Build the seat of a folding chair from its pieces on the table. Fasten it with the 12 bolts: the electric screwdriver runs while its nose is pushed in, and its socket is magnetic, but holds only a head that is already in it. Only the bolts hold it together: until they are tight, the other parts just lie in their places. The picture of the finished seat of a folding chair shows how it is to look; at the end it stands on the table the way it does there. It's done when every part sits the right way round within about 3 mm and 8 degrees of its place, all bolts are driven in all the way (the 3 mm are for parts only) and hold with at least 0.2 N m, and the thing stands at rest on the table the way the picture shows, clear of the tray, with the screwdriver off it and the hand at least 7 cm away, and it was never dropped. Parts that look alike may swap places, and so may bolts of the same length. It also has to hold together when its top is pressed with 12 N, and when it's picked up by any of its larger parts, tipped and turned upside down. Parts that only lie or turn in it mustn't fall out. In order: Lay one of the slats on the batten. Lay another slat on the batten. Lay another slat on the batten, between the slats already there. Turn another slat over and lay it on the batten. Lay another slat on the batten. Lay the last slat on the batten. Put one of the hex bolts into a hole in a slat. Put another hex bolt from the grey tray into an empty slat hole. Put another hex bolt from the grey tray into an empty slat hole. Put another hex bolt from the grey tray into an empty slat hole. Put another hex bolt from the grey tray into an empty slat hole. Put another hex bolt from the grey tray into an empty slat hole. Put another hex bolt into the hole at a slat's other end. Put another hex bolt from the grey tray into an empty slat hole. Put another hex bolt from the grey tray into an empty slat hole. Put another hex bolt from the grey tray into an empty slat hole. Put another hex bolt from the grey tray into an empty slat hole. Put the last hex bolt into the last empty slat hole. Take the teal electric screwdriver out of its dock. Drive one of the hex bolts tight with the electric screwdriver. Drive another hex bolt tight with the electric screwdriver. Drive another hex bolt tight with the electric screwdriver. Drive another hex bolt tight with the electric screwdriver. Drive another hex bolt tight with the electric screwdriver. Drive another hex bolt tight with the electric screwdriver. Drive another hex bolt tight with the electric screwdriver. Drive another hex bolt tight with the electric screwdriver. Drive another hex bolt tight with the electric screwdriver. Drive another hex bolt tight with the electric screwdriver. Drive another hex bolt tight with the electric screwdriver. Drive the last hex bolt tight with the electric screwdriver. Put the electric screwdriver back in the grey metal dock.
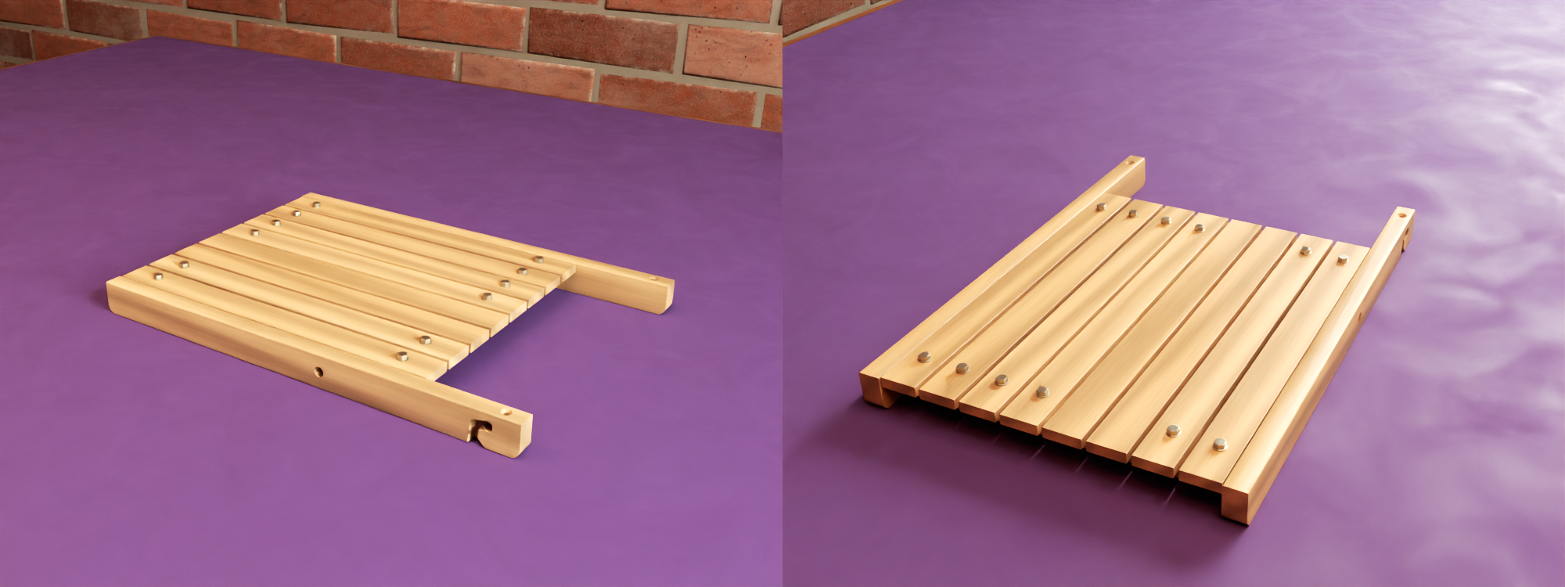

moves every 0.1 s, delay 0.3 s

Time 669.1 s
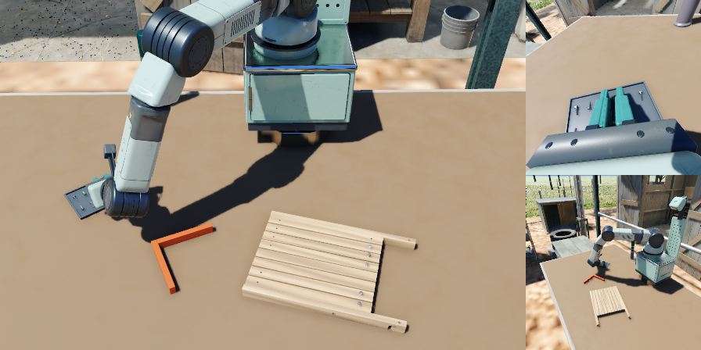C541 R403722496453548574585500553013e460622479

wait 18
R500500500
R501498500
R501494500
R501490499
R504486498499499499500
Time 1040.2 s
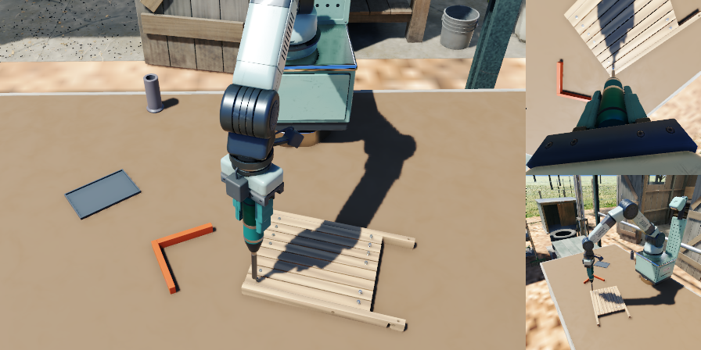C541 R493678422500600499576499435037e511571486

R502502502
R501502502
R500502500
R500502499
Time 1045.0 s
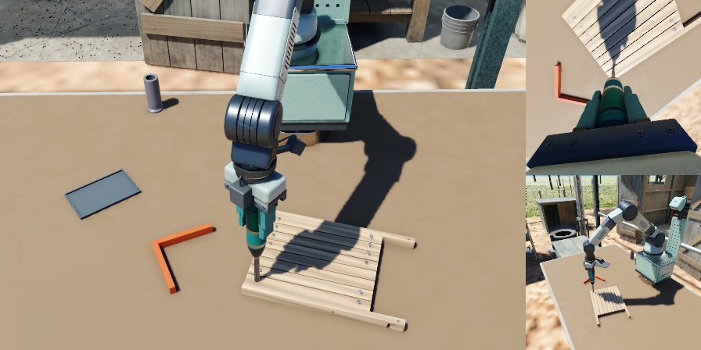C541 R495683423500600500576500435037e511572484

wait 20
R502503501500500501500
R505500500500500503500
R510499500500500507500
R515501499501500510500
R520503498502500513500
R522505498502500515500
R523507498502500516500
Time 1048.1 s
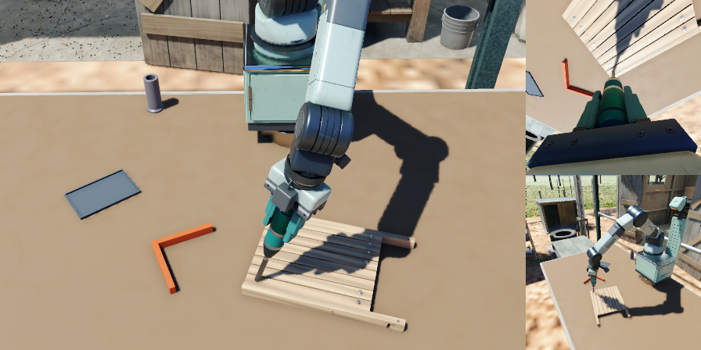C541 R506683422470595503573525436037e535578484

R506501500501500503500
R502496500
R500492500500500499500
R500488498499500496500
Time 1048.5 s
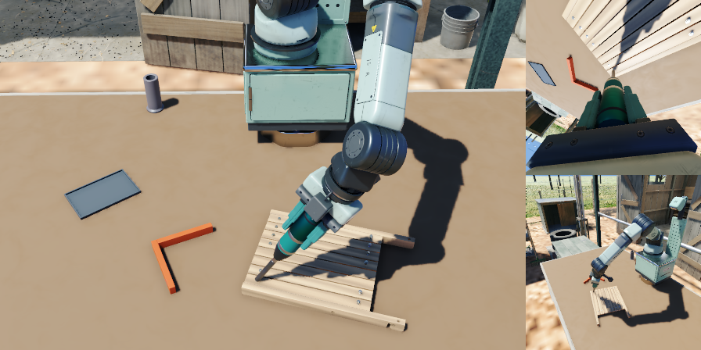C541 R513686422453588505567539437037e549586484

R503486496499500493500
R511481493499500488500
R521478490498500484500
R531483486498500482500
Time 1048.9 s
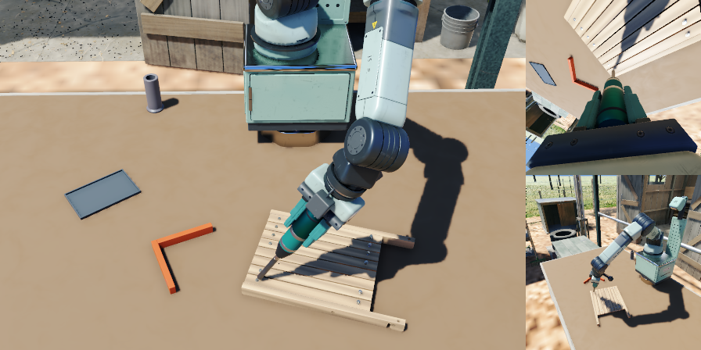C541 R513683421455589505568537437037e547584485

R538491482498500482500
R540499482498500484500
R538505484498500487500
R532506488498500490500
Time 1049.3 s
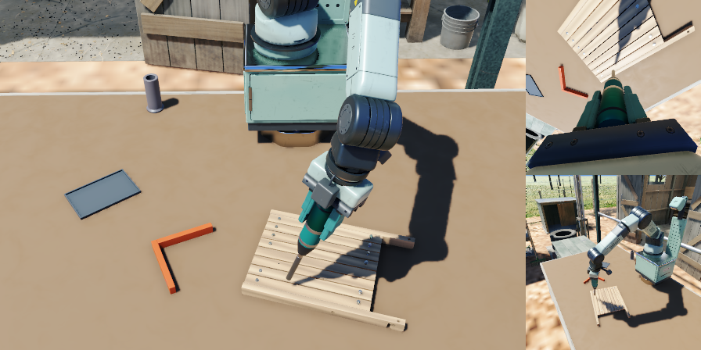C541 R522676417477597503574520436037e538578486

R522504492499500493500
R512502496
hold
hold
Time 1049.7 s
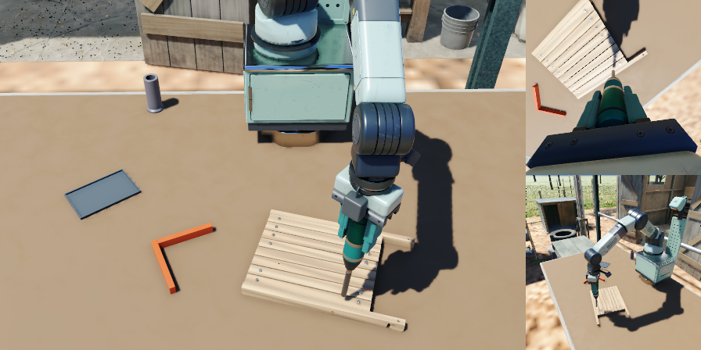C541 R538677410497600500576503436037e536581482

R500499500
hold
hold
hold
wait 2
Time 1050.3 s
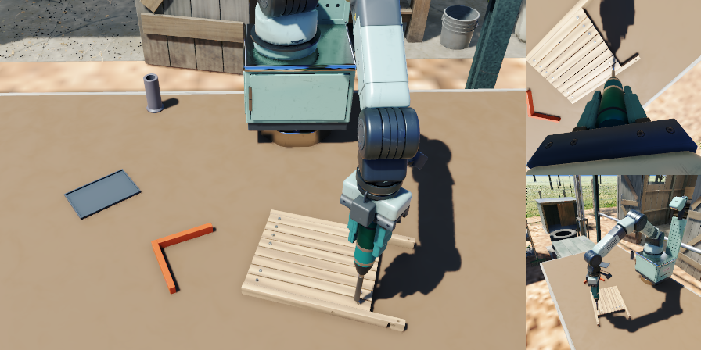C541 R541678409500600500576500436037e536582482

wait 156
R501499500
R502501501
R503502502
R502502503
R501502502
R501502501
R501503500
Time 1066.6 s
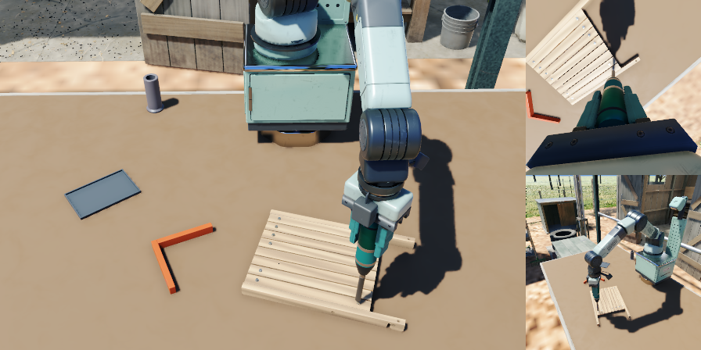C541 R542679410500600500576500436037e536582482

R500503500
R499502500
R499503500
R500504500
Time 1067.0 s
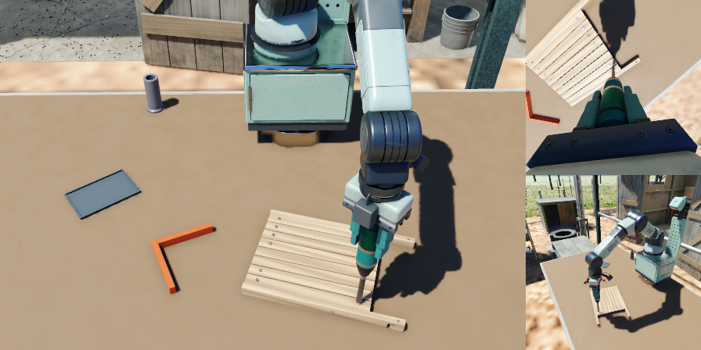C541 R542680410500600500576500436037e536582482

R500505500
hold
R500505501
hold
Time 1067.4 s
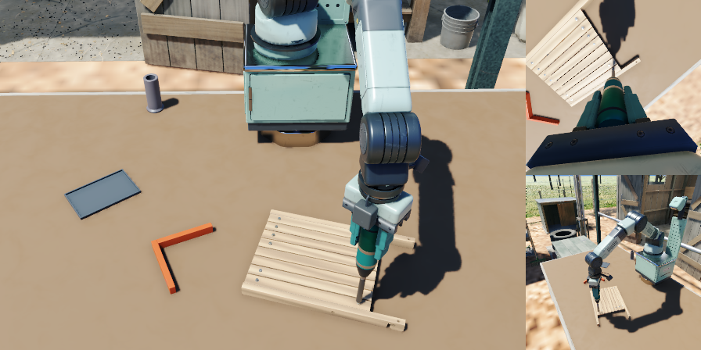C541 R542680410500600500576500436037e536583481

R500504501
R499505501
hold
hold
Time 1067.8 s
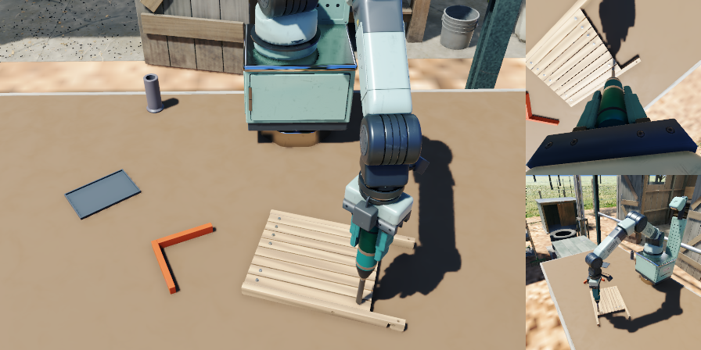C541 R542681410499600500576500436037e537583481

R500504500500500500500
hold
hold
R500504501
